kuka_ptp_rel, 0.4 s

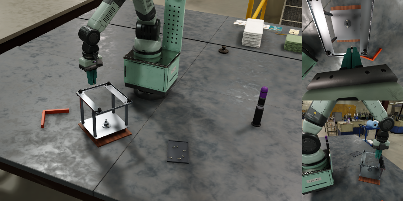R joints -11 29 -29 111 20 44 84, 432 -118 251, -1 0 -100, 92 -40 -1, 6. Camera 1627 649 1026, -79 -31 -53, -39 92 4

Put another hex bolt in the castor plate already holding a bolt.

PTP_REL {A1 7.34, A2 4.45, A3 -0.05, A4 -2.59, A5 3.66, A6 -1.16, A7 -3.07}
